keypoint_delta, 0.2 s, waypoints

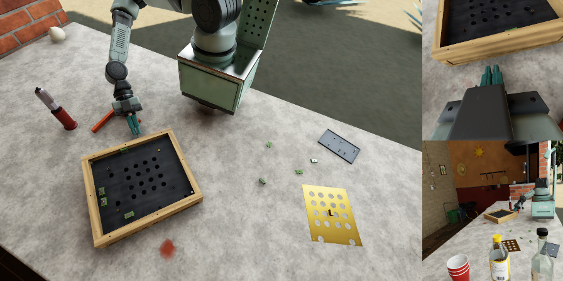R -248 611 427, 32 62 -72, -92 0 -40, 6. Camera 644, 5 84 54, 100 -6 0

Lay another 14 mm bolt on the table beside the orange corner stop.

R502505501492500497503500502
